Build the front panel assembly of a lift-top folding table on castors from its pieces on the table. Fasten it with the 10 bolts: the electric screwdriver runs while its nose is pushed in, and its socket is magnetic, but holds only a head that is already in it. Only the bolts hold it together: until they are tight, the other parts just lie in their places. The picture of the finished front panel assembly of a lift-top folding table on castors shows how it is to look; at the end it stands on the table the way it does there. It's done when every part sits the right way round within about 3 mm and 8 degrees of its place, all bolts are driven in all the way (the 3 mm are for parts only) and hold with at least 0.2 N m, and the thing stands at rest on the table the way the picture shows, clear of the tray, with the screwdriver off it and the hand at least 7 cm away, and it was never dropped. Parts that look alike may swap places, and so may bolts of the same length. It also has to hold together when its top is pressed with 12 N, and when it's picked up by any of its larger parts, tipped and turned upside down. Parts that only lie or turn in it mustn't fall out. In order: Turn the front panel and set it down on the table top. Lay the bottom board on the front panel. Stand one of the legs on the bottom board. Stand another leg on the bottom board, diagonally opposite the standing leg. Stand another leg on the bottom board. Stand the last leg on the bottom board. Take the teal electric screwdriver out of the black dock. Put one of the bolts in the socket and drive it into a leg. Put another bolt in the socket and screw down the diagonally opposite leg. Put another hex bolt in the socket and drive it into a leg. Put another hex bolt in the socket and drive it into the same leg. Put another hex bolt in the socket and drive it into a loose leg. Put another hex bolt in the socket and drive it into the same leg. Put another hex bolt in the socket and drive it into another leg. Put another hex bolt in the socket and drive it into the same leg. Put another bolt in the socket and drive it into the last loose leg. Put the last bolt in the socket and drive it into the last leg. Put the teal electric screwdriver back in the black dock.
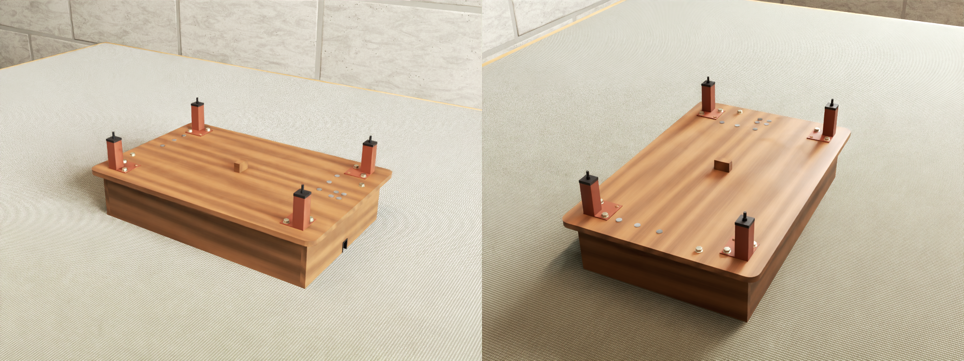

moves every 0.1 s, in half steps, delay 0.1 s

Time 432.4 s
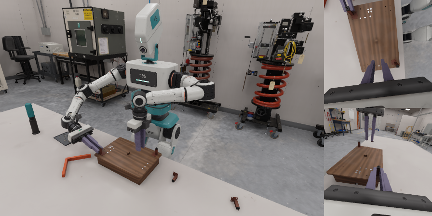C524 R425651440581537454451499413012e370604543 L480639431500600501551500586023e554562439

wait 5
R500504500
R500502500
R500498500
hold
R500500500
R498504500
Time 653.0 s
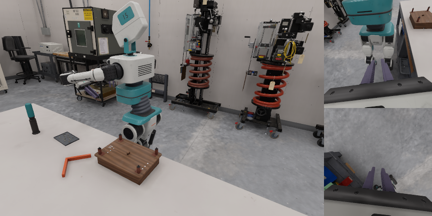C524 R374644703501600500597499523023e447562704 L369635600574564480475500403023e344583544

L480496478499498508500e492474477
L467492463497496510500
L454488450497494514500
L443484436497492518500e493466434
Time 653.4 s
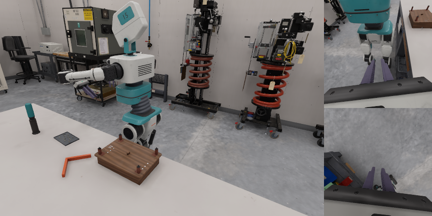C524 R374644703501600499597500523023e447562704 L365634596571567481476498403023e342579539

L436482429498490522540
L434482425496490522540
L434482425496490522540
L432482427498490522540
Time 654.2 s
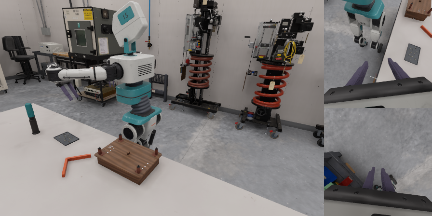C524 R374644703501600499597500523023e447562704 L336627565548587488494490401076e344567509

L434478429500490522500
L434478429500488522500
L434480429500488522500
L432480427500488522500
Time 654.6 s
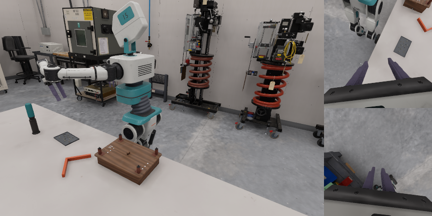C524 R374644703501600499597500523023e447562704 L322623549534594492504490401076e348563498

L432478425500488522500
L432478425502488520500
L434478427502488522500
L432480429502488522500
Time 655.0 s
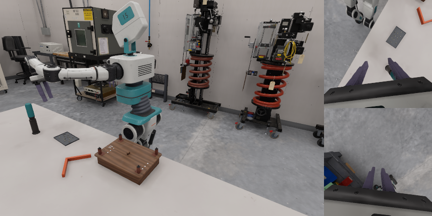C524 R374644703501600499597500523023e447562704 L307618533520598496515493401076e352562491

L434482433504488520500e514490481
L443486438503488518500
L454488452501490516500
L469492468501494510500
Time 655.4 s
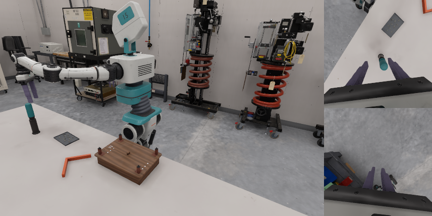C524 R374644703501600500597500523023e447562704 L293614518506600500525498403076e355560486

L482496481500498506500
L491498493
hold
L500500500
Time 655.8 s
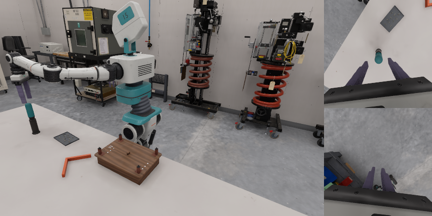C524 R374644703501600500597499523023e447562704 L288613513501600501528501404076e356560485

hold
hold
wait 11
L500502500
L500506500
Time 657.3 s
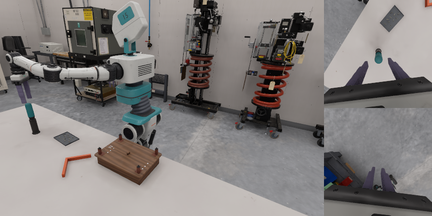C524 R374644703501600500597499523023e447562704 L288613513500600500528500404076e356560485

L500516498
L500530496
L502542496
L502554498
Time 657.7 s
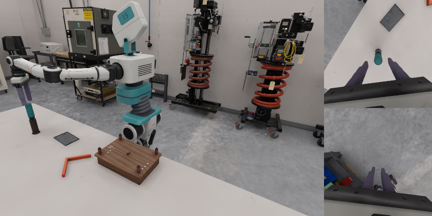C524 R374644703501600500597499523023e447562704 L288618513500600500528500404076e356561485

L500566498500498500476
L498572498
L498570500
L500562500
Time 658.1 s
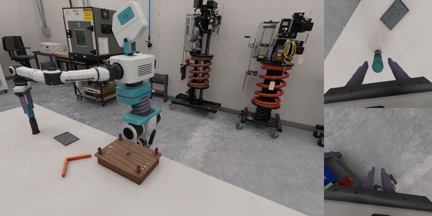C524 R374644703501600500597499523023e447562704 L288632513501600500528500404076e357565484

L500548500
L500534500
L500520500
L500510500
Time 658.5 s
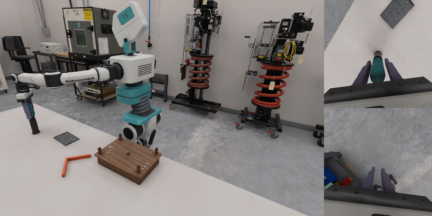C524 R374644703501600500597499523023e447562704 L288642513501600500528500404052e357568484

L500504500
hold
L500500500500500500460
L500500500500500500460
L500500500500500500460
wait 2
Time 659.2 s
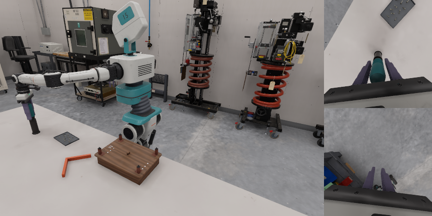C524 R374644703501600500597499523023e447562704 L288643513501600500528500404046e357568484

L500500500500500500463
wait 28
L500494500
L500486500
L500470500
